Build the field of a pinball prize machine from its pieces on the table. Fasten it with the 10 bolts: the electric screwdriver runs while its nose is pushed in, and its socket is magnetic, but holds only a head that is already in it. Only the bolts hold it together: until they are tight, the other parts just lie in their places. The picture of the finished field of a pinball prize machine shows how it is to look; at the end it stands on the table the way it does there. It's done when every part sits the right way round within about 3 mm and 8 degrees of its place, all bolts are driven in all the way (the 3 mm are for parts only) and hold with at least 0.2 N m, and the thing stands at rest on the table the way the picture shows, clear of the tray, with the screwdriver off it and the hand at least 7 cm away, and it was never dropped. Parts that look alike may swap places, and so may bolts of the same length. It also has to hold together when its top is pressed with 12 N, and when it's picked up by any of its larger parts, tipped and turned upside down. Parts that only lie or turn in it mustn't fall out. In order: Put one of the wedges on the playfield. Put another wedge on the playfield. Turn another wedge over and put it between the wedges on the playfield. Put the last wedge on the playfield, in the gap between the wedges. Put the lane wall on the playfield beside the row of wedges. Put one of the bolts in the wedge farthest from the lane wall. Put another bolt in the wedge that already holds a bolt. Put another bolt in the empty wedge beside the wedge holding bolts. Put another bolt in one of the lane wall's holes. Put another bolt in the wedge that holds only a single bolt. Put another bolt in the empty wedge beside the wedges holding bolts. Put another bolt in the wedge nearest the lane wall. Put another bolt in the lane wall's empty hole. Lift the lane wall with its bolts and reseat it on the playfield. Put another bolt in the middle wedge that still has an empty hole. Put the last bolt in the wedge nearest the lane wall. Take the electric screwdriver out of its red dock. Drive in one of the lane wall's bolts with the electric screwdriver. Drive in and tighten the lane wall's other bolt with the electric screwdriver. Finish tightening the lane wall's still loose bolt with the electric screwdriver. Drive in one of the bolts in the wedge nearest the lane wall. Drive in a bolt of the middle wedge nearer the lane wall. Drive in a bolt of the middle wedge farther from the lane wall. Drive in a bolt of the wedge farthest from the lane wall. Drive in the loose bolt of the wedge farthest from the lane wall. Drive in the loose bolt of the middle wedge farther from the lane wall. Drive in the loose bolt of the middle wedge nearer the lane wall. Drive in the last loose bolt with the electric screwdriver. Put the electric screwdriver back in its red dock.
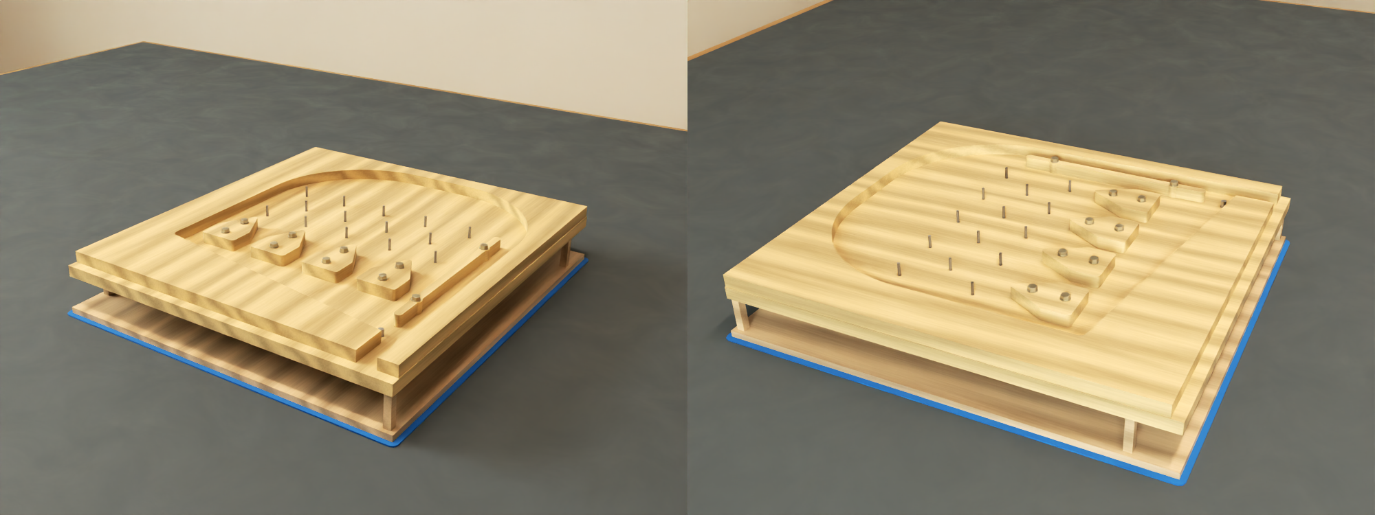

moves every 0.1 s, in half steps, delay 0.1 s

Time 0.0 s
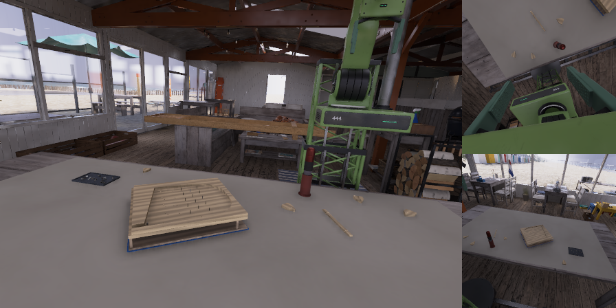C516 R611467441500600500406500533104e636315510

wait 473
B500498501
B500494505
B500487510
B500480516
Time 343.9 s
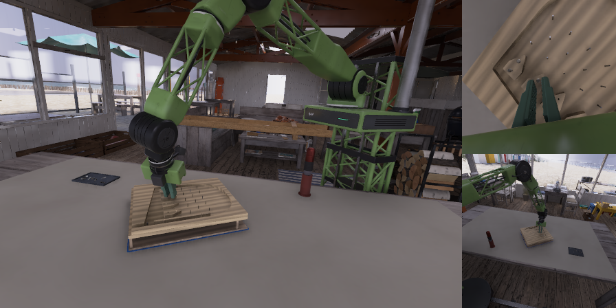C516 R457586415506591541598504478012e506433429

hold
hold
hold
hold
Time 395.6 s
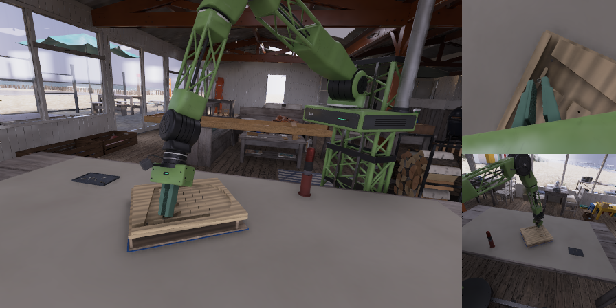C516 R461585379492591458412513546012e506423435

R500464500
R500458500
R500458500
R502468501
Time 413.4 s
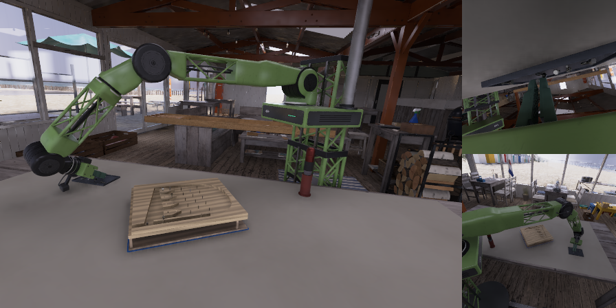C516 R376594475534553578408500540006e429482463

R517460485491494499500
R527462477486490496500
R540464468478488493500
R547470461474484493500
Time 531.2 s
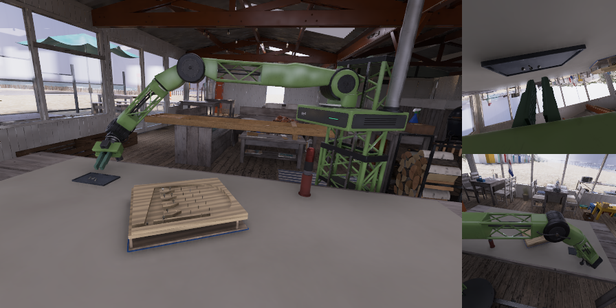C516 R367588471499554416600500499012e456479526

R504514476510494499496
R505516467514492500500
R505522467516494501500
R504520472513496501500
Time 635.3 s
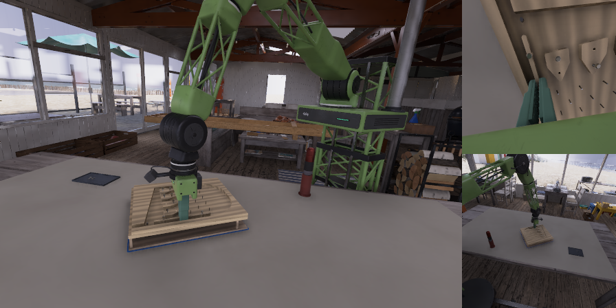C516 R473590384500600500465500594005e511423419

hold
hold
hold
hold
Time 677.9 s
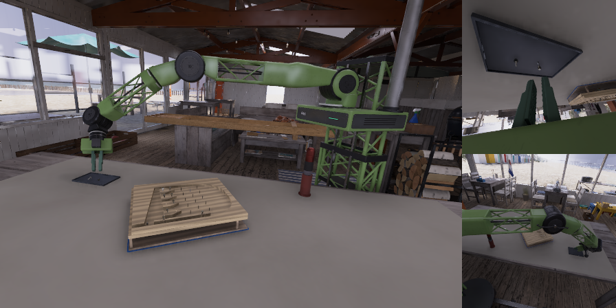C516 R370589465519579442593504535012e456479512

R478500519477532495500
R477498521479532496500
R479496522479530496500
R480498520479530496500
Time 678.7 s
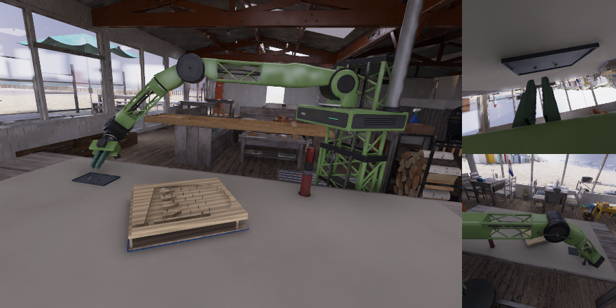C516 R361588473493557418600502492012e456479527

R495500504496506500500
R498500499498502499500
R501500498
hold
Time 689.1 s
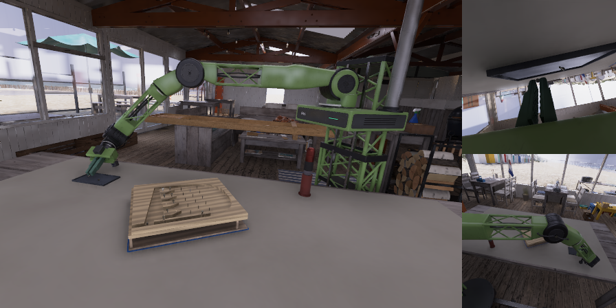C516 R360592465489553416599501487006e456484523

R518456488506486513500
R525462483508480517500
R530468479507476522500
R533476478509474523500
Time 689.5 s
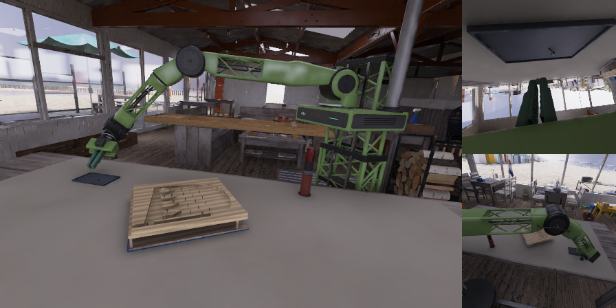C516 R364583462492556417599513499006e456473520

R534482477509474523500
R536484478510472525500
R534488477508472524500
R536488478508472524500
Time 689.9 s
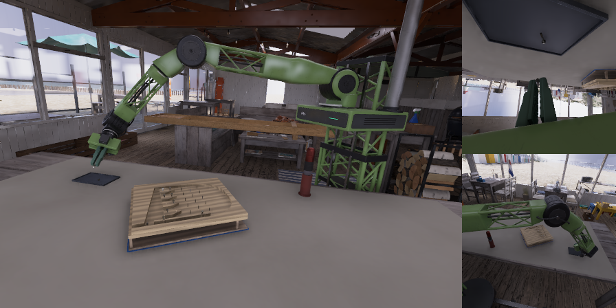C516 R372579457497560420593530520006e458463516

R534490477506472523500
R534488477506472523500
R534492477506470523500
R533492478506470523500
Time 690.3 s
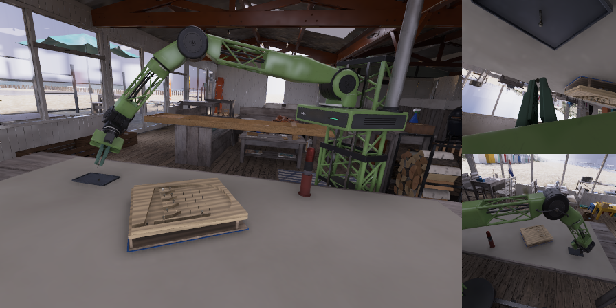C516 R379577452503564423581544540006e459456511

R533492478506470523500
R533494478505470522500
R534494477505470522500
R534494477505470522500
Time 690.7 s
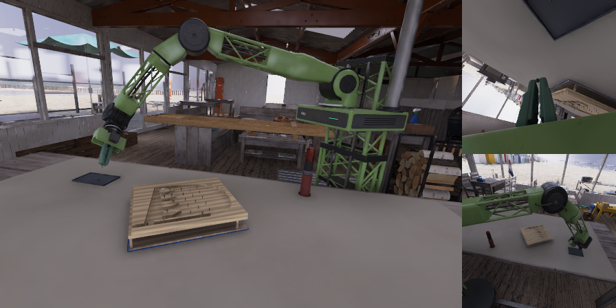C516 R386576448508568427561555557006e461450507

R533492478503470521500
R533496478503470521500
R533496478503470521500
R534494477503468521500
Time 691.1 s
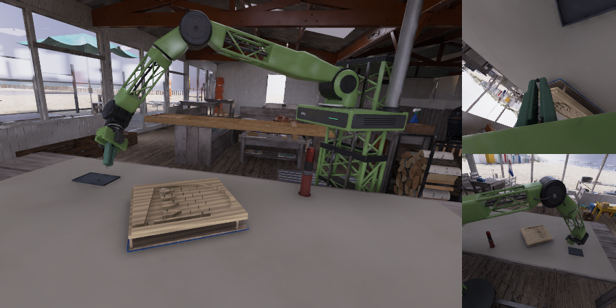C516 R393575443512571431537561570006e463445502

R533496478501468520500
R533498478501468520500
R533498478501468520500
R533496478501468520500
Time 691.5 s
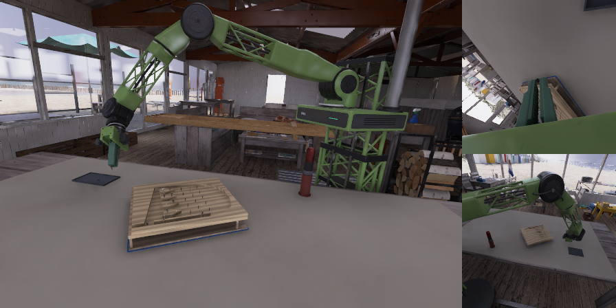C516 R401574438517574435510564576006e465441496

R533496478501468520500
R533496478500468519500
R533498478500468519500
R533500478500468519500
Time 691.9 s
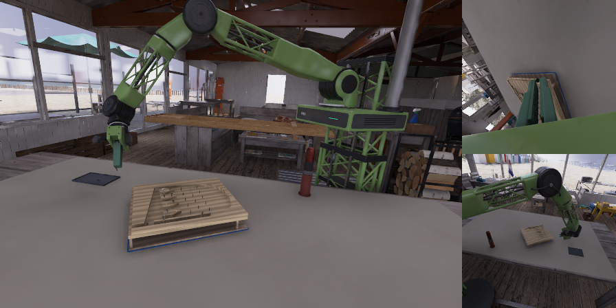C516 R408573433520577440482563575006e467437491

R533498478500468519500
R531496477498466518500
R533498478498466518500
R532500480498466518500
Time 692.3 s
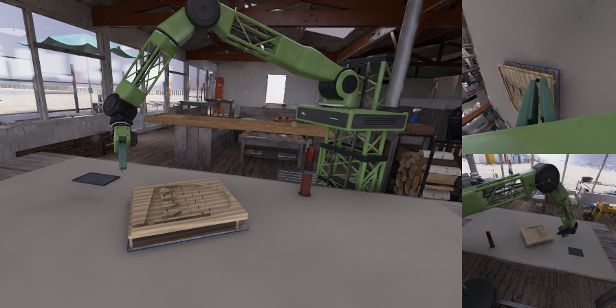C516 R415573429523580444456560567006e470433486

R533500478499466516500
R531500477499466516500
R531500477497466515500
R532500480496468517500
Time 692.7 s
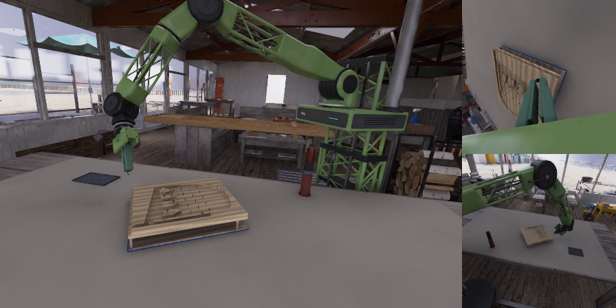C516 R422573424527582450434553553006e473430480

R532500480496466517500
R533500478497466515500
R530502479497466515500
R530502479496466514500
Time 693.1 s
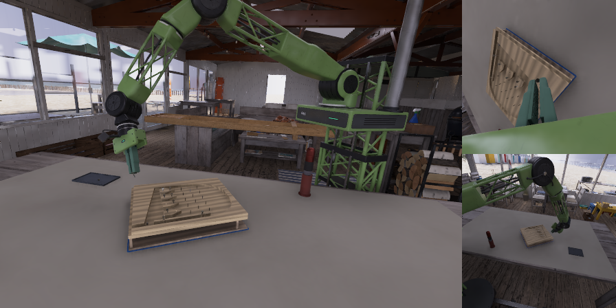C516 R429573420529584455417546533006e476428475

R532502480496466514500
R532502480496466514500
R533502478496464514500
R531504477497464512500
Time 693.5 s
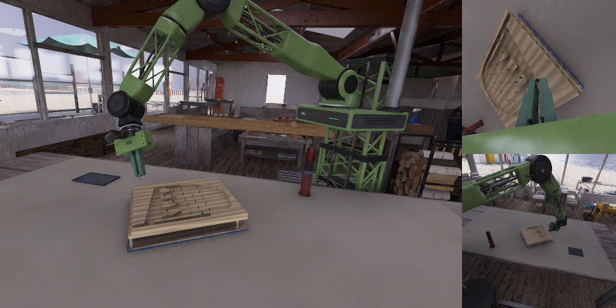C516 R435573416531586459407537509006e478426469

R530504479495466511500
R532504480494464513500
R532504480494464513500
R530506479495466511500
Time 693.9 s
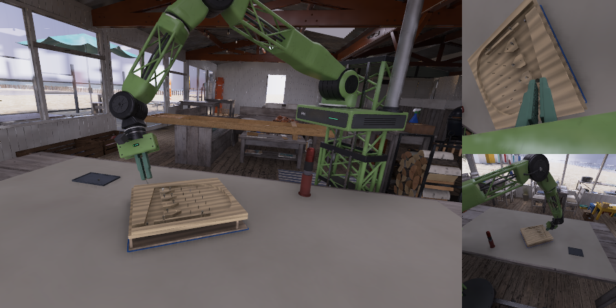C516 R442574411533588465406528482006e481425463

R530508479495466511500
R531508477495464511500
R530508479495464511500
R529510481493464510500
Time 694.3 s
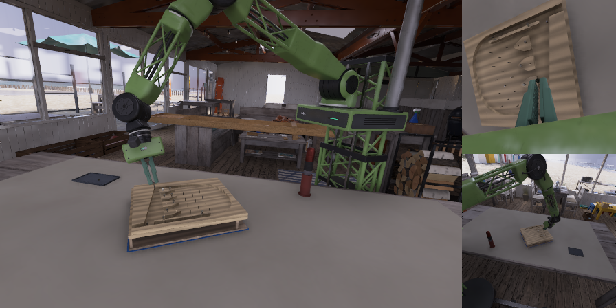C516 R449576407534589470412519457006e485424457

R532514480493464510500
R529518481495466508500
R525520483496470507500
R521520485496476507500
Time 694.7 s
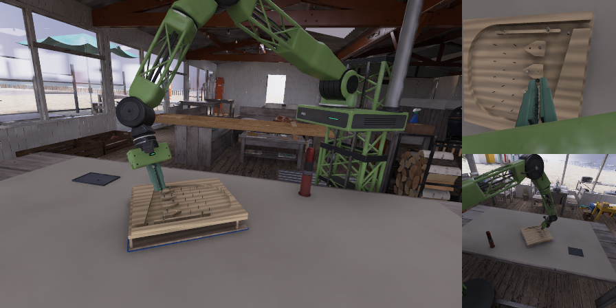C516 R455579403535590475425511435006e487425451

R517520489497482505500
R510512495498488503500
R504506498
hold
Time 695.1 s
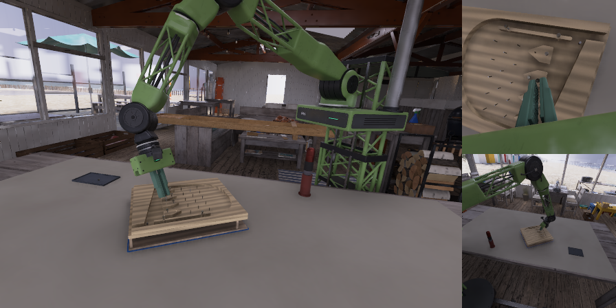C516 R458582401535591477433507426006e489427447

hold
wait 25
R500502500498500499500
R500506500
R497508501
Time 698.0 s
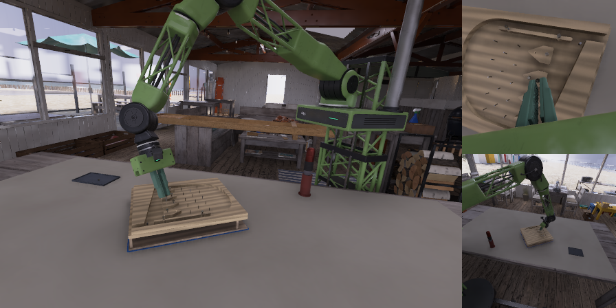C516 R458582401535591477433507427006e489427447

R497506501
R500506500
R500506500
R500506500
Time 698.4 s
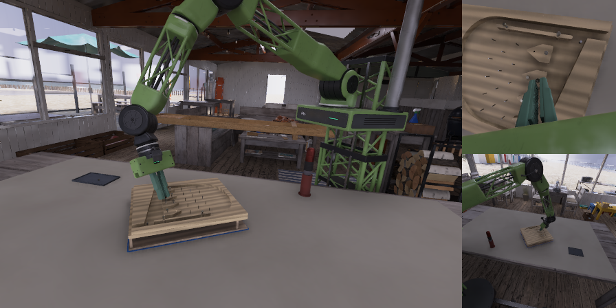C516 R458584401535591477433507427006e488429447

R500504500
R500504500
hold
R500502500
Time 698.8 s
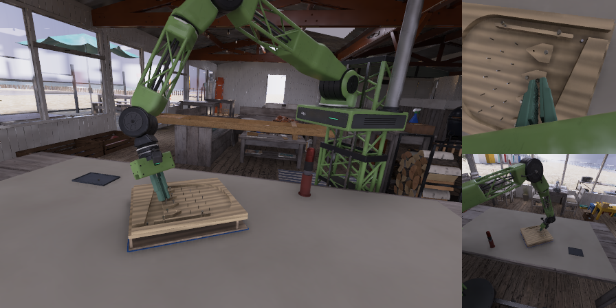C516 R458585401535591477433507427006e488429447

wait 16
R500502500
R500504500
R500504500500500500514
R500504500500500500506
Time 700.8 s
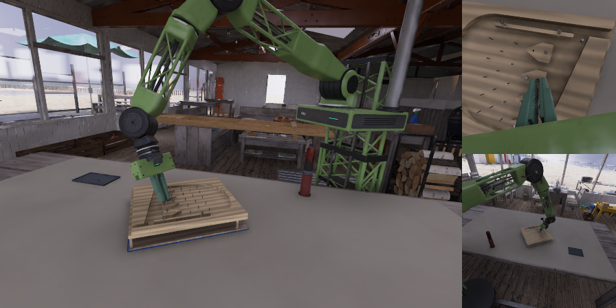C516 R458586401535591477433507427006e487430447

hold
hold
hold
hold
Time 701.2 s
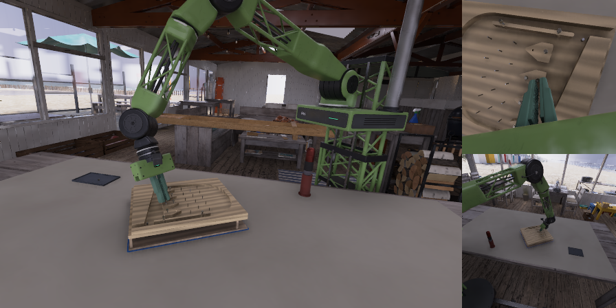C516 R458586401535591477433507427006e487430447

hold
hold
hold
hold
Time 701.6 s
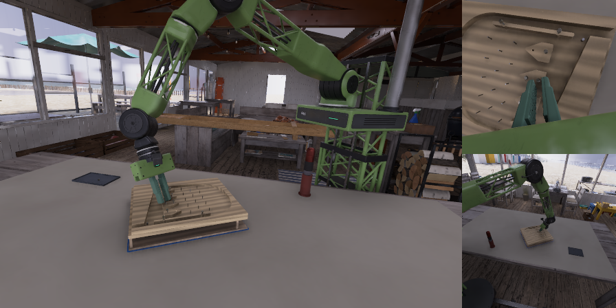C516 R458586401535591477433507427012e487430447

hold
hold
hold
hold
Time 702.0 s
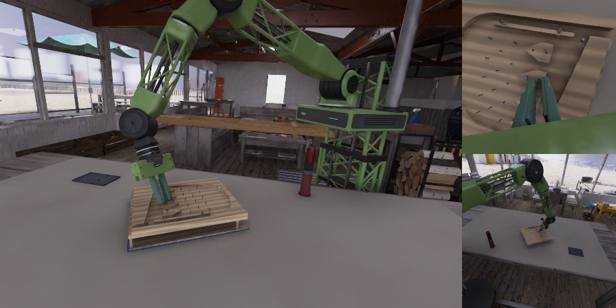C516 R458586401535591477433507427012e487430447

hold
hold
hold
hold
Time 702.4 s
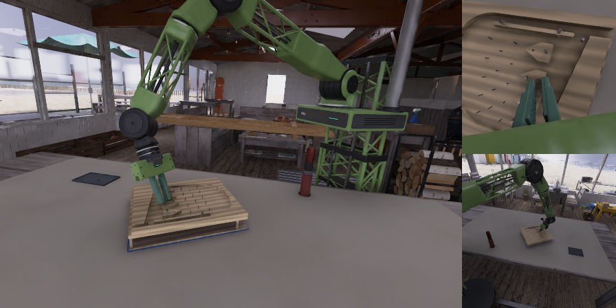C516 R458586401535591477433507427012e487430447

hold
hold
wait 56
R500498500
R500490500
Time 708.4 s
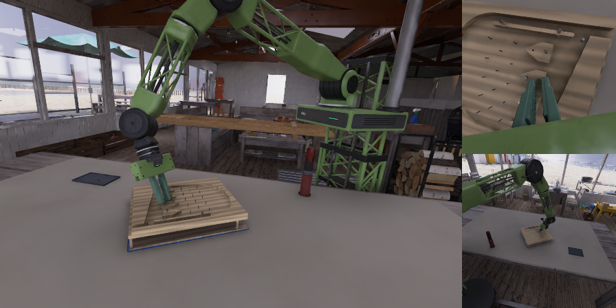C516 R458586401535591477433507427012e487430447

R499482502
R491472506503500502500
R482468512508502503500
R473466520513504506500
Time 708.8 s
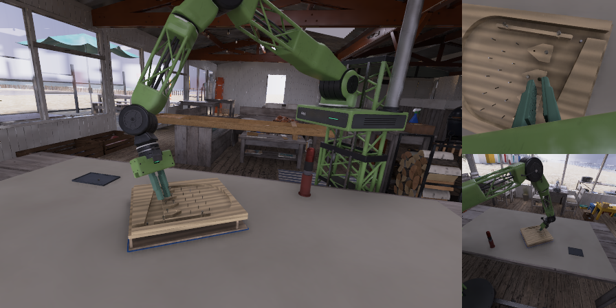C516 R457583402535591477432507427012e488427448

R459468530517506511500
R446474539523508515500
R436484547527510517500
R430496550530510520500
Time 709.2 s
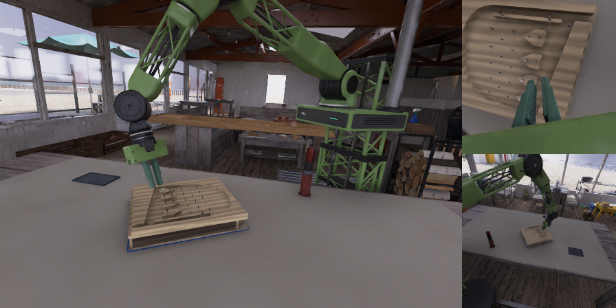C516 R449576408527595487429511431012e490422450

R427500553532512521500
R429502551532512521500
R429504551532510521500
R427506553532510521500
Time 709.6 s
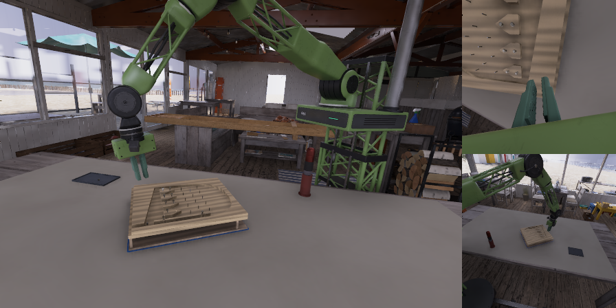C516 R434575418513599506421515440012e488423451

R427506553532510521500
R427508553532512521500
R429510551532512521500
R429510551532510521500
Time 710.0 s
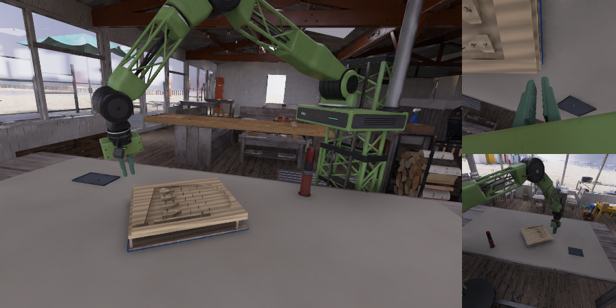C516 R418576430501596528415515450012e486430450

R429510551532510521500
R429512551532510521500
R427514553532510521500
R427514553532510521500
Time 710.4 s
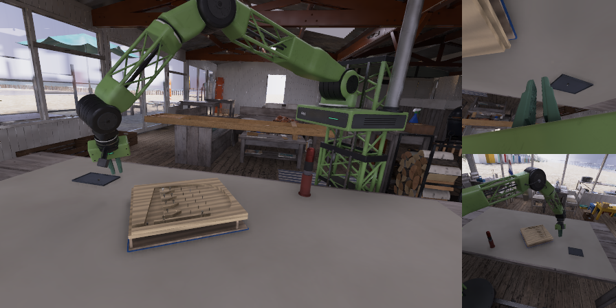C516 R403578441491587548409513460012e481442450

R430516552532510521500
R430520552533510519500
R430524552533510519500
R436526547530510520500
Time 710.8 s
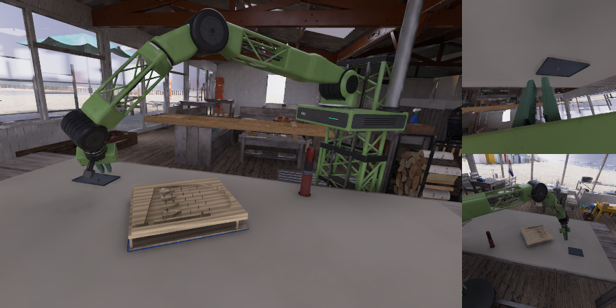C516 R388581452485573567405508470012e477462451

R445526541527508517500
R458524532522506514500
R469524525517504511500
R483514515
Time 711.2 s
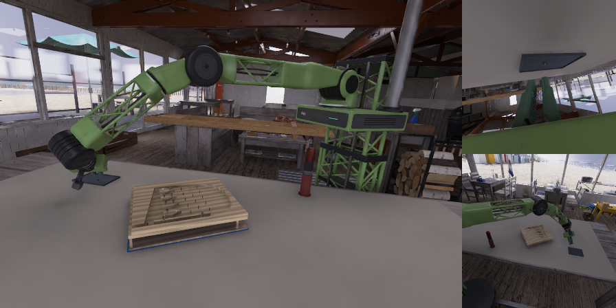C516 R376586460482557580403501477012e473486453

hold
R500500500502500501500
hold
R500502500
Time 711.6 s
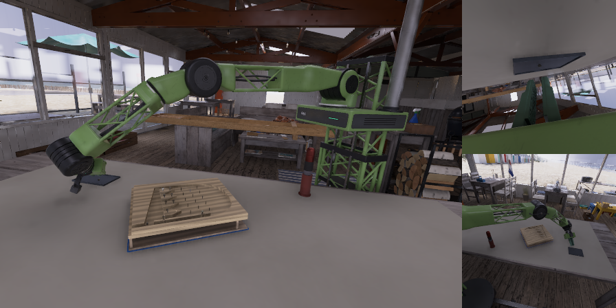C516 R374587462481553582402499478012e473492453

hold
hold
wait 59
R498502503
R494508513500498500500
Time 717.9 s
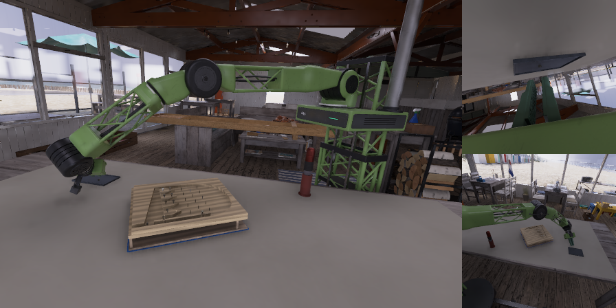C516 R374588462481553583402499478012e473493453

R490514522500496500500
R488516530500494500500
R488520530500494500500
R490520527500496500500
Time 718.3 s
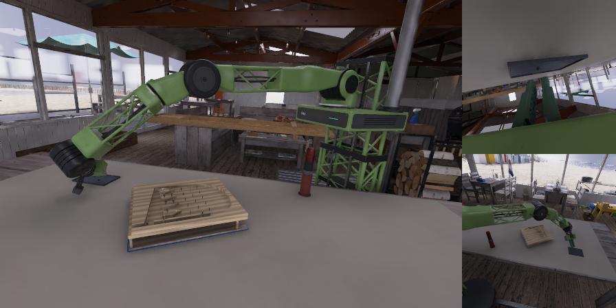C516 R372590467479553582403500476012e472493456

R494520517
R496516509500498500500
R500514504
R500512500
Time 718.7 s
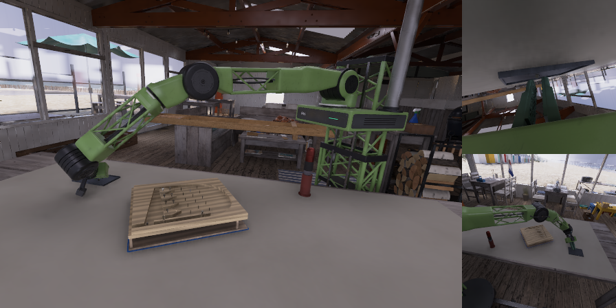C516 R371594471478553582403500474012e471495458

R500508500500500500488
R500504500
hold
hold
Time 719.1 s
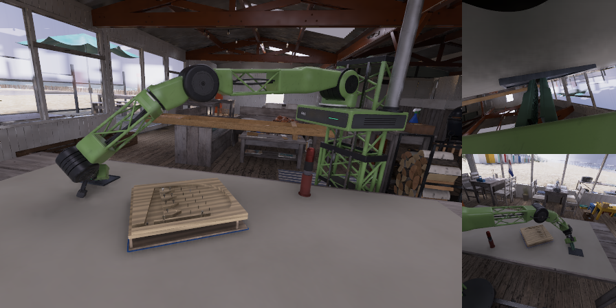C516 R371595471477553582404500474007e471496458

hold
hold
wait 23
R500494500
R501484498
